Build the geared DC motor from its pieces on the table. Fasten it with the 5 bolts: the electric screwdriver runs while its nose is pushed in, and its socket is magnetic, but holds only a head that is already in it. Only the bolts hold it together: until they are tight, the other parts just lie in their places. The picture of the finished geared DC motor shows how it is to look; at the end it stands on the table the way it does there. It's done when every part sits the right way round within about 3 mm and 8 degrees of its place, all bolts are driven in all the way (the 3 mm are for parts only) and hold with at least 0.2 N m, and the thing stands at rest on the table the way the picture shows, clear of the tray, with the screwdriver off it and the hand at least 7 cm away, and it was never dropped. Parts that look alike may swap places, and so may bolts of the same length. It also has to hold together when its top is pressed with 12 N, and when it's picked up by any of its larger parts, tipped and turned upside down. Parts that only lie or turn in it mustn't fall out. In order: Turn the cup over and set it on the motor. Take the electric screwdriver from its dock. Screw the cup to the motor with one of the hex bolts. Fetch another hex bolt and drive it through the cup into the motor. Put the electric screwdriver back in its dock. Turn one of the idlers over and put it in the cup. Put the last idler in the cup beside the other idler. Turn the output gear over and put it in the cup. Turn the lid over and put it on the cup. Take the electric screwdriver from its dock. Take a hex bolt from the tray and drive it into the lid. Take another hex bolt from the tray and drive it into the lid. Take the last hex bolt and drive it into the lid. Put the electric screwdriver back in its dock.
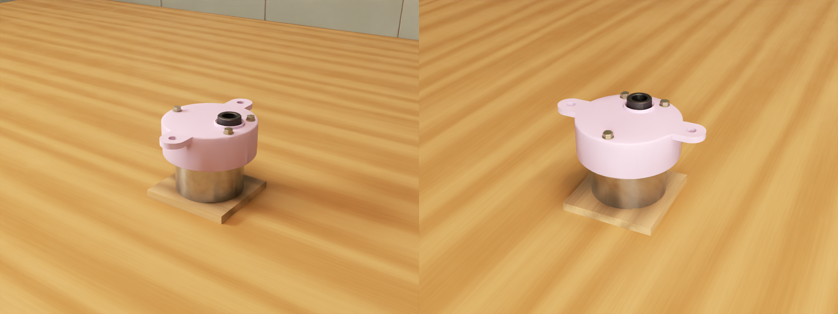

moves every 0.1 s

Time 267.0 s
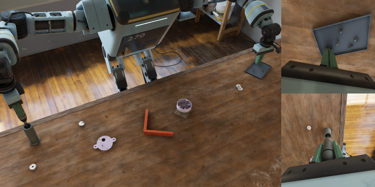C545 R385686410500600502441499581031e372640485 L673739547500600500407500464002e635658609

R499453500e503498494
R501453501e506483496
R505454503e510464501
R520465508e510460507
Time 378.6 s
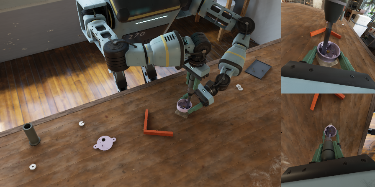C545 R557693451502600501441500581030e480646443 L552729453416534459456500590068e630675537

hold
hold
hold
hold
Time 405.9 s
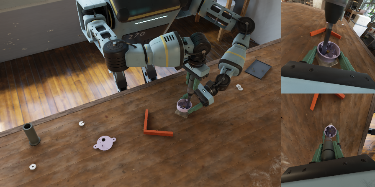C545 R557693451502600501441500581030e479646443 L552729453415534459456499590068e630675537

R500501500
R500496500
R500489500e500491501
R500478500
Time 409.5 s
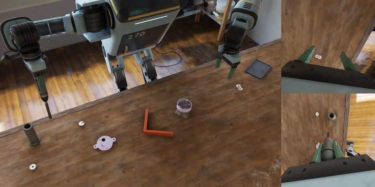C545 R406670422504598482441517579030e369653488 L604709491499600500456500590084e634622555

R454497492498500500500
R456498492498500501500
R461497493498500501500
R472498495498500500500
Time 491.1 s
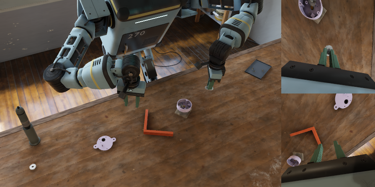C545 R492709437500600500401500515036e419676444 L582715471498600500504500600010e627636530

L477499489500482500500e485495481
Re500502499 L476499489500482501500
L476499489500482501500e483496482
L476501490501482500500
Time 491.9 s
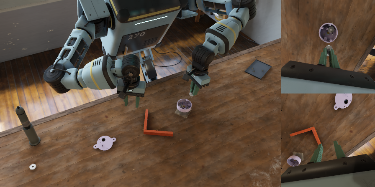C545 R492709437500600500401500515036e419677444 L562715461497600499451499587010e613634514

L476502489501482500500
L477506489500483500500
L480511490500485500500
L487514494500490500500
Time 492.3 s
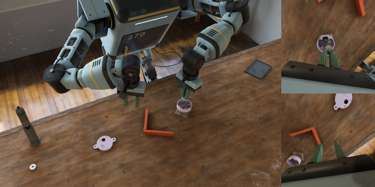C545 R492709437500600500401500515036e419677444 L552718456497600500430498572010e605636507

L494514498
L499510500
hold
hold
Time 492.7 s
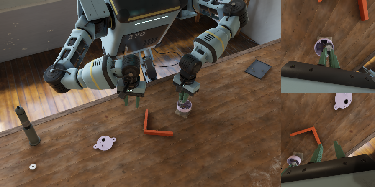C545 R492709437500600500401500515036e419677444 L551722456497600500428498569010e603638506

hold
hold
hold
L500500500500499500500
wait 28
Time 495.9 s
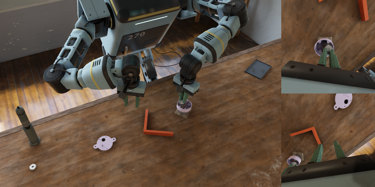C545 R492709437500600500401500515036e419677444 L551722456497600500428498569010e603638506

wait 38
L499501499
L499503498e497498499
Re499499501 L499504499
L500503500499500500500
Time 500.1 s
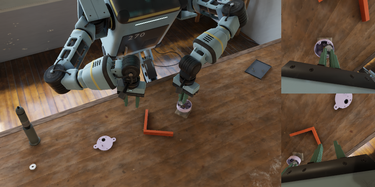C545 R492709437500600500401500515036e419677444 L550723455497600500428498569010e602638505

L500503499
L500507501
L500505500
L500504500
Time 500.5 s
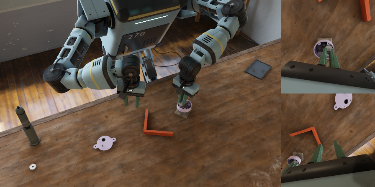C545 R492709436500600500401500515036e419676444 L550725455497600499428499569010e602638505

L500504500
L500504500
L500504500
L500504500
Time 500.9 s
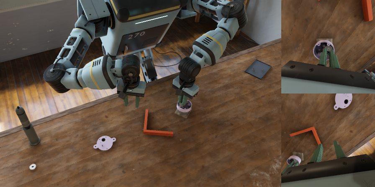C545 R492709437500600500401500515036e419676444 L550726455497600499428499569010e602639505

hold
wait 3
R500500500
hold
L501503500501501500500
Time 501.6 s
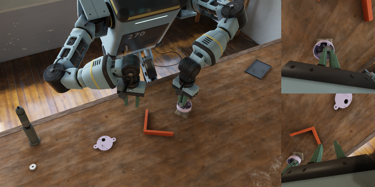C545 R492709437500600500401500515036e419676444 L550726455497600499428499569010e602639505

L502503499501503500514
L502503499500504500505
L500502500500505500500
L501501501500505500500
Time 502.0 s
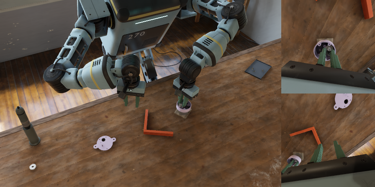C545 R492709437500600500401500515036e419676444 L551727455497600500432498574015e602640505

L502500501500504500500
L502500501
L502499502
L501498501
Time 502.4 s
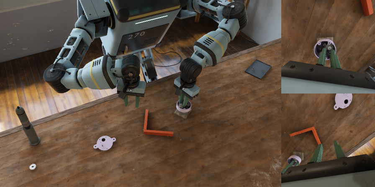C545 R492709437500600500401500515036e419676444 L552727456497600500434498575015e603640505

L500496500
L500492500
L500489500
L500488500
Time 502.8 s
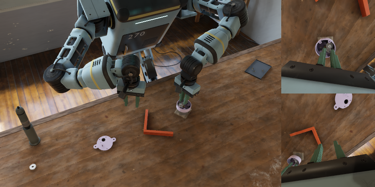C545 R492709437500600500401500515036e419676444 L552723455497600499434498575015e604638506

L500489500500500500521
L500492500
hold
hold
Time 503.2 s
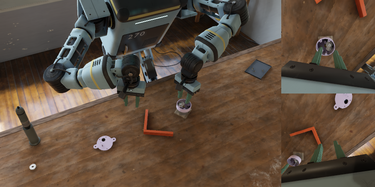C545 R492709437500600500401500515036e419676444 L552721455497600499434498575036e604636506

hold
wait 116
R499499499 L500498500
R495495495e494490499 L501493500
R489489490500501500503e488480499 L501488500
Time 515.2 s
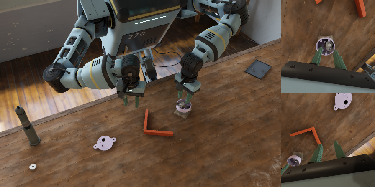C545 R491708436500600500401500515036e418675444 L552719455497600499434498575036e604636507

R483481484500502500500e483472501 L500486500
R479475479500502500500e481471503 L499487500
R475472477500502500500e481474504
R475472476500503500504e483476505 L500499500
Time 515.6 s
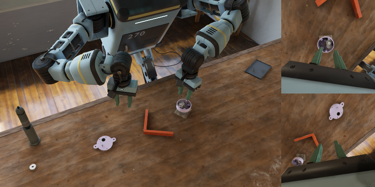C545 R482698427500600500402500518039e410663445 L552715455497600499434499575036e604633507

R476472476500503500500
R478475479500502500500
R484484485
R491490491500501500500e496490502
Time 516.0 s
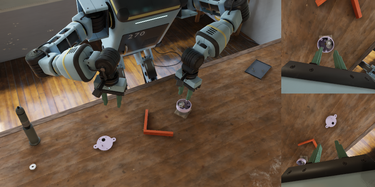C545 R473688418500600500402500521043e406657446 L552714455497600499434498575036e604633508

R496495496
hold
hold
hold
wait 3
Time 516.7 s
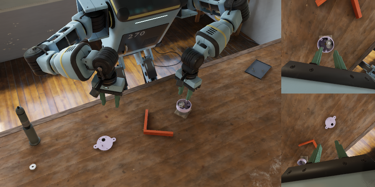C545 R472687417500600500402500522043e405655447 L552714455497600499434498575036e604633507

B500498500
B500495500
B500492500
B500488500
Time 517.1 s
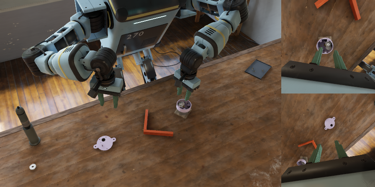C545 R470687416500600500402500522043e403655446 L549714454497600499434498575036e603633507

B500484500
B500481500
B500478500
B500475500
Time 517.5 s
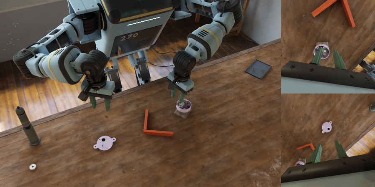C545 R462687412500600500402500522043e396655442 L542714450497600499434498575036e595633503

B500472500
B500470500
B500468500
B500466500
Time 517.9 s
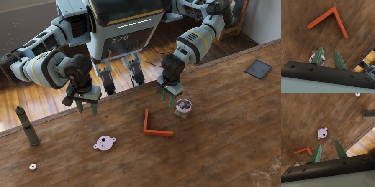C545 R450687406500600500402500522043e384655437 L529714444497600499434498575036e584633497

B500464499
B500463499
B500462500
B500462500
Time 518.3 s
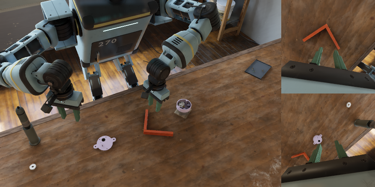C545 R435687399500600500402500522043e370655430 L515714437497600499434498575036e569633490

B500462500
B500462500
B500462500
B500462500
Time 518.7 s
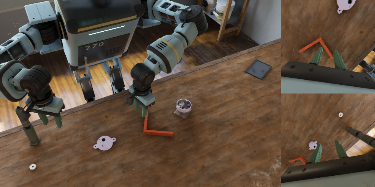C545 R420687392500600500402500522043e355655422 L499714430497600499434498575036e554633483

B501464500
B501466500
B500468500
B500469500
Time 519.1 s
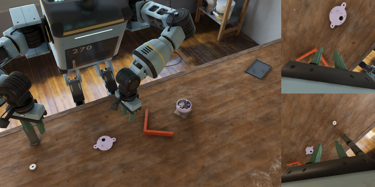C545 R407687385500600500402500522043e341655415 L486715423497600499434498575036e540633476

B500472500
B500475500
B500477499
B500480499
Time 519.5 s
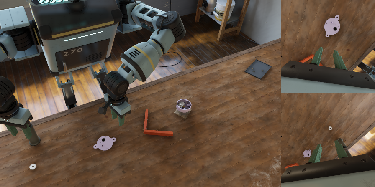C545 R397687380500600500402500522043e331655410 L476714418497600499434498575036e530633471

B500484500
B500488500
B500491500
B500494500
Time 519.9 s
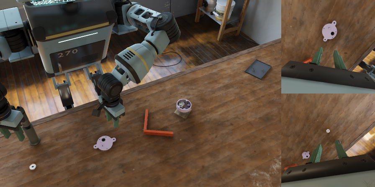C545 R393687378500600500402500522043e325655408 L472714416497600499434498575036e525633468

hold
hold
hold
hold
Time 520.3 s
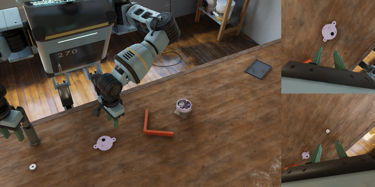C545 R392687378500600500402500522043e325655408 L472714416497600499434498575036e524633468

hold
hold
hold
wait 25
R500501500
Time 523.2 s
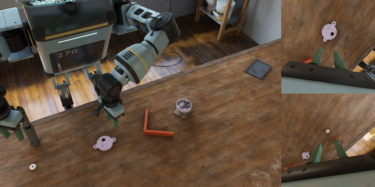C545 R392687378500600500402500522043e325655408 L472714416497600499434498575036e524633468

R500508500
R500518500
R501531500
R501541500
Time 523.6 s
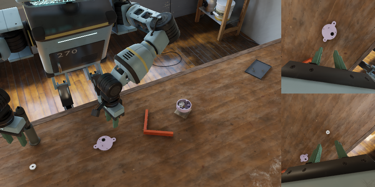C545 R393697378500600501402500522043e324658408 L472714416497600499434498575036e524633468

R501546500
R501548500
R501549501
R501548501e499513503
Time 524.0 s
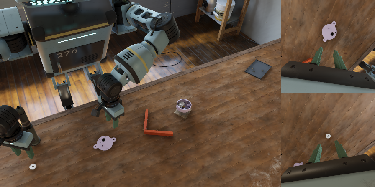C545 R393718378500600501402500522043e323665410 L472714416497600499434498575036e524633468

R501544500
R501538500
R500529500
R500519500
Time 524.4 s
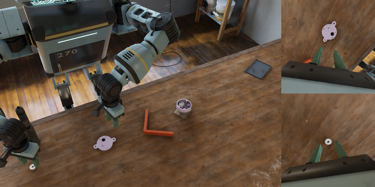C545 R393733378500600501402500522043e324671411 L472714416497600499434498575036e524633468

R500509500
hold
R500500500
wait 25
R500502500500499500497
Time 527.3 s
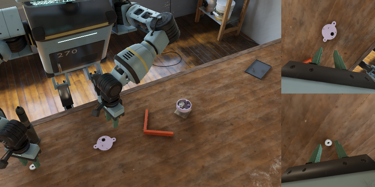C545 R393734378500600500402500522043e324671411 L472714416497600499434498575036e524633468

R499506500500499500507
R499510501501500500490
R500510501
R500507500
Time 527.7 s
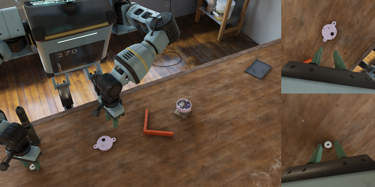C545 R393738378500600501402500522040e324673411 L472714416497600499434498575036e524633468

hold
R500501500
hold
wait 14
R500500500500500500467
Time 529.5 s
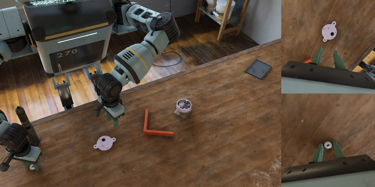C545 R393739378500600501402500522032e324673411 L472714416497600499434498575036e524633468

hold
hold
hold
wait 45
R500498500
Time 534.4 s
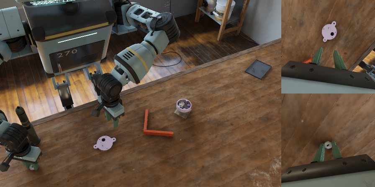C545 R393739378500600501402500522024e324673411 L472714416497600499434498575036e524633468

R500492500
R500483500
R500473500
R500464499
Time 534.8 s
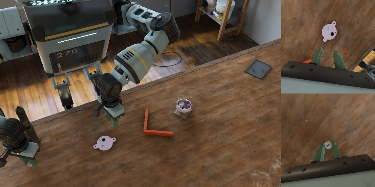C545 R393729378500600501402500522024e323671411 L472714416497600499434498575036e524633468

R500459500
R500457500e500483497
R500457500
R501457500
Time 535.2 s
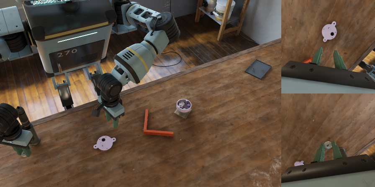C545 R393711378500600501402500522024e323664410 L472714416497600499434498575036e524633468

R501458501
R500458501
R500459500
R500463500
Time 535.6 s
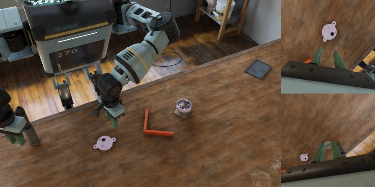C545 R393692378500600501402500521024e324659408 L472714416497600499434498575036e524633468

R500474500e504488496
R500485500
R500493500
hold
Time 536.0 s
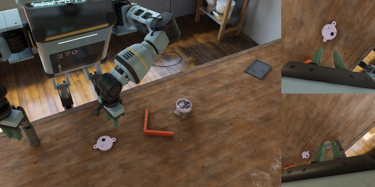C545 R393686379500600501402500522024e326655407 L472714416497600499434499575036e525633468

hold
hold
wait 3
B500502500
B500506500
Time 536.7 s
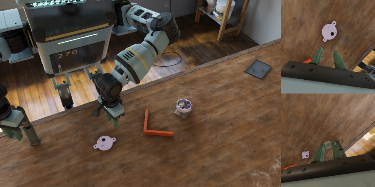C545 R393687379500600501402500522024e326655407 L472714416497600499434498575036e525634468

B500509500
R501499500 B500513500
B500516500
B500520500
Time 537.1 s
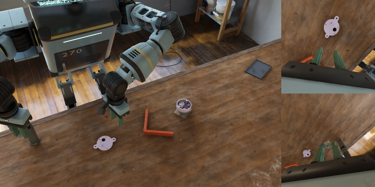C545 R399687381500600501402500522024e331655410 L477714419497600499434498575036e530634470

B500523500
B499526500
B499528500
B500530500
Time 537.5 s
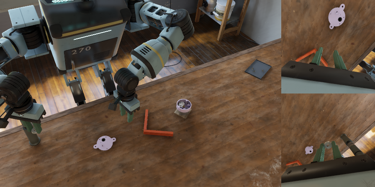C545 R409687387500600501402500522024e340655415 L488714424497600499434498575036e539634475

B500532500
B500534501
B499536501
B499538500
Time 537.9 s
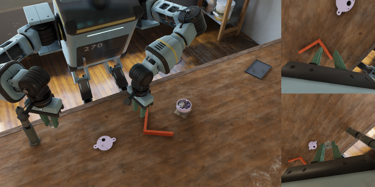C545 R423687393500600501402500521024e354655421 L502715431497600499434498575036e553634482

B500538500
B500538500
B500539500
B499539500
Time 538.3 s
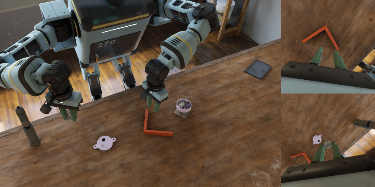C545 R438687401500600501402500521024e369655429 L517715438497600499434498575036e568634490

B499538500
B500537500
B500535500
B500534500
